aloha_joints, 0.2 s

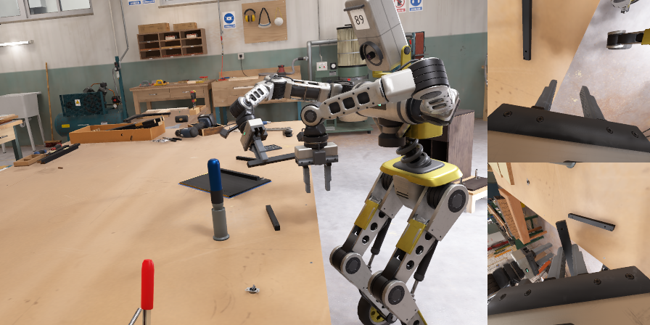R joints 104 26 -109 73 -35 54 28, 537 -5 175, 0 70 -71, 0 -71 -70, 14. L joints 120 37 -125 97 -68 73 -58, 463 188 122, -1 0 -100, -95 31 1, 45. Torso joints 304. Base. Camera 1077 1181 521, -36 -90 -26, -92 39 -8
[2.086, 0.639, -2.174, 1.699, -1.186, 1.269, -1.014, 0.41, 1.821, 0.456, -1.907, 1.279, -0.608, 0.948, 0.490, 0.12, 0.304, 0.000, 0.000, 0.000]

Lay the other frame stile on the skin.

[2.086, 0.639, -2.174, 1.698, -1.186, 1.269, -1.014, 0.41, 1.808, 0.444, -1.898, 1.224, -0.610, 1.029, 0.423, 0.00, 0.304, 0.000, 0.000, 0.000]
